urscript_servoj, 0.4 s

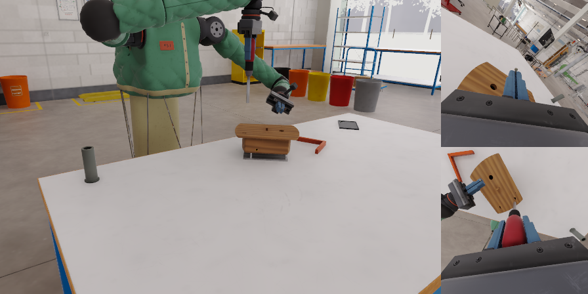R joints 93 25 -78 111 -83 101 -125, 652 49 391, 0 0 -100, 53 -85 0, 35. L joints 10 57 -31 128 -149 12 50, 674 199 179, 73 -68 -9, -57 -68 46, 2. Torso joints 680. Camera 1578 -705 477, -78 53 -34, 56 83 1
servoj([1.6215, 0.4377, -1.3651, 1.9296, -1.4550, 1.7677, -2.1897]) # right
rq_move(174) # right
servoj([0.1800, 0.9940, -0.5407, 2.2277, -2.6043, 0.2131, 0.8720]) # left
rq_move(251) # left
set_torso([0.680])

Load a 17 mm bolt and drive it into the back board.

servoj([1.6274, 0.2672, -1.3801, 1.7744, -1.4871, 1.7520, -2.2113]) # right
rq_move(197) # right
servoj([0.1672, 0.9819, -0.5249, 2.2271, -2.5620, 0.2198, 0.8214]) # left
rq_move(254) # left
set_torso([0.681])
